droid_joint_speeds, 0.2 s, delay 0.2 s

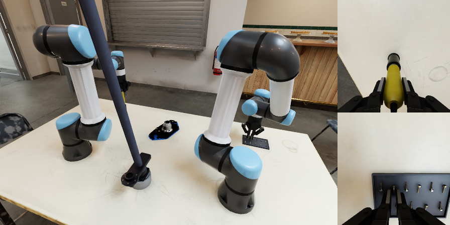R joints -27 12 129 141 90 154, 508 -492 33, 0 0 -100, -1 -100 0, 8. L joints -14 -3 119 116 90 56, 508 395 176, 0 1 -100, -94 34 0, 29. Camera -506 -309 682, 83 28 -48, 33 -94 1

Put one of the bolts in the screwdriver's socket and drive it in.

[0.00, 0.03, 0.01, 0.04, 0.00, 0.00, 0.89, 0.00, 0.00, 0.00, 0.00, 0.00, 0.00, 0.77]
